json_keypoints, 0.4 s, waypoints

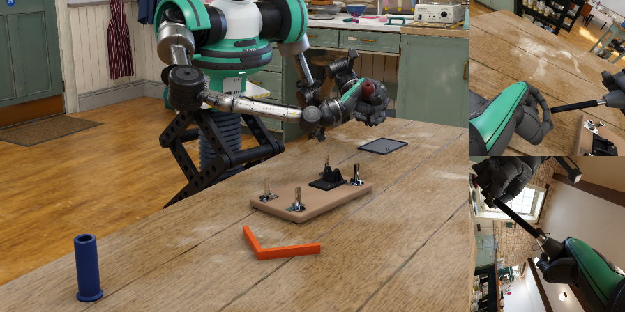R 646 34 221, 80 59 -12, -38 65 66, 0, tips 35 63 103, 20 37 70, 5 35 70, -9 30 65, -21 29 64. L 525 91 125, 45 -65 -61, -67 -70 25, 0, tips 18 -41 105, 19 -54 107, 7 -45 64, -10 -43 58, -22 -41 52. Base. Camera 1612 -1289 594, -73 60 -31, 64 77 -1
{"right": {"points": [550.4, -36.5, 236.2, 649.9, 27.9, 214.9, 642.3, 40.9, 228.1], "thumb": [35.4, 63.3, 102.6], "index": [19.9, 36.7, 69.7], "middle": [5.0, 35.4, 69.6], "ring": [-9.2, 30.5, 65.3], "little": [-21.4, 29.2, 63.9]}, "left": {"points": [470.9, 169.4, 198.0, 518.1, 84.0, 127.5, 531.6, 97.9, 122.5], "thumb": [18.0, -41.0, 105.3], "index": [18.9, -54.0, 107.0], "middle": [6.8, -44.7, 64.4], "ring": [-9.8, -42.7, 57.6], "little": [-21.6, -41.1, 52.2]}, "base": [0.0, 0.0, 0.000]}

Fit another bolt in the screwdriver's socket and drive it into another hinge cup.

{"right": {"points": [549.1, -35.9, 236.7, 649.0, 27.7, 215.3, 641.6, 40.8, 228.5], "thumb": [34.6, 65.0, 101.7], "index": [21.7, 43.8, 55.8], "middle": [4.6, 42.3, 56.5], "ring": [-10.2, 40.8, 51.8], "little": [-21.8, 39.5, 48.8]}, "left": {"points": [468.2, 168.3, 198.4, 518.1, 85.7, 126.3, 533.6, 98.4, 125.2], "thumb": [17.9, -43.9, 104.5], "index": [18.9, -51.1, 105.9], "middle": [6.7, -44.8, 65.0], "ring": [-9.9, -42.9, 57.4], "little": [-21.4, -41.1, 52.0]}, "base": [0.0, -0.1, 0.001]}
